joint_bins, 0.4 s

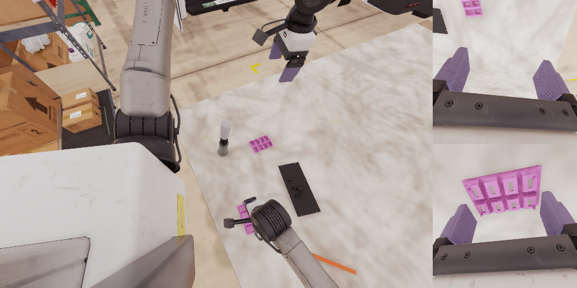R joints 79 11 -106 123 -109 81 -77, 299 26 796, 0 0 -100, -20 98 0, 94. L joints -15 116 22 112 115 -85 29, 411 432 1082, 0 -1 -100, 0 100 -1, 94. Torso joints 249. Base. Camera 167 60 1376, 5 42 -91, 99 -12 0

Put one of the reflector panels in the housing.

125 127 125 125 124 126 127 255 128 128 128 128 128 128 128 255 128 128 128 128
